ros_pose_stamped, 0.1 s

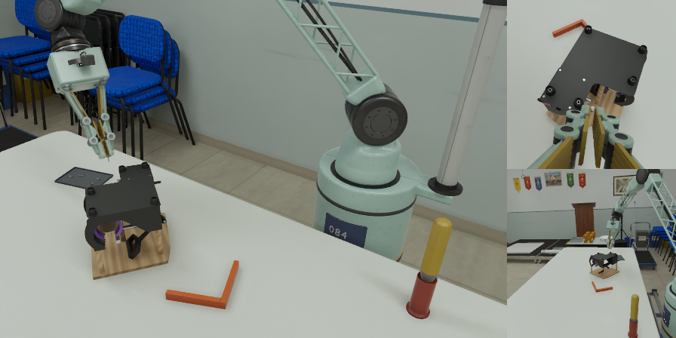R 519 -507 979, 18 50 -85, 94 -35 0, 6. Base. Camera 1098 312 1461, -73 -47 -49, -55 83 2
pose: {position: {x: 0.5192, y: -0.5073, z: 0.9791}, orientation: {x: -0.789, y: -0.550, z: -0.226, w: 0.157}}
gripper: {position: 0.0061}
base: {forward: 0.0000, left: 0.0000, turn_left: 0.000}

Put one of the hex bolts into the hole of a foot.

pose: {position: {x: 0.5153, y: -0.5014, z: 0.9781}, orientation: {x: -0.789, y: -0.550, z: -0.226, w: 0.157}}
gripper: {position: 0.0065}
base: {forward: 0.0000, left: 0.0001, turn_left: 0.000}
